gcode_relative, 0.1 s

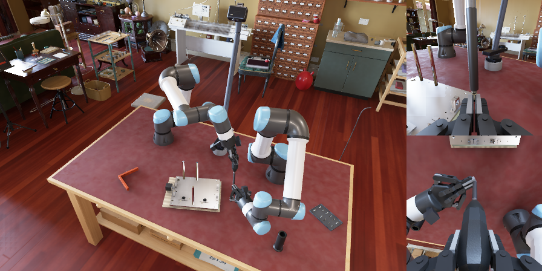R 380 219 332, -12 34 -93, -94 -34 -1, 32. L 393 243 133, -70 -71 -12, -71 70 0, 2. Camera 1371 488 1252, -72 -33 -61, -42 91 2

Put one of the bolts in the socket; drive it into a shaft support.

T1 G91 G1 X0.0 Y0.1 Z0.0 A0.0 B0.0 C0.0 S22.3
T2 G91 G1 X-0.1 Y0.3 Z1.8 A0.0 B0.0 C0.0 S0.2
